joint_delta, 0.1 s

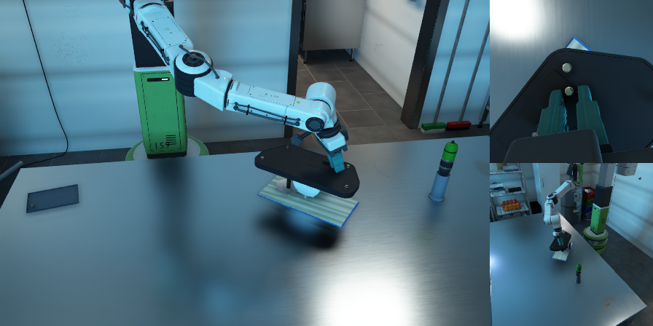R joints -16 70 -87 53 -97 64 147, 734 519 148, -5 33 -94, 99 15 0, 15. Torso joints 497. Base. Camera 1736 107 844, -83 12 -55, 14 99 0

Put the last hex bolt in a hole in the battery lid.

R505505500511501505506500 B500500500
